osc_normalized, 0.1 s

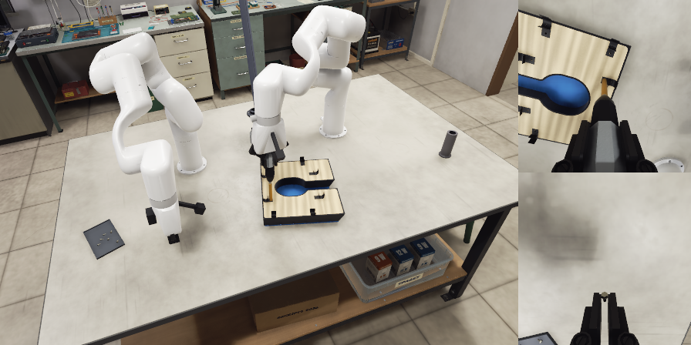R 521 -452 112, 0 -5 -100, 100 2 0, 6. L 421 -104 227, -2 -1 -100, 0 -100 1, 29. Camera 1276 -384 923, -74 21 -64, 32 95 -6

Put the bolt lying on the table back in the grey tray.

[-0.055, -0.139, 0.007, 0.000, 0.000, 0.000, 1.00, 0.000, 0.000, 0.000, 0.000, 0.000, 0.000, 1.00]
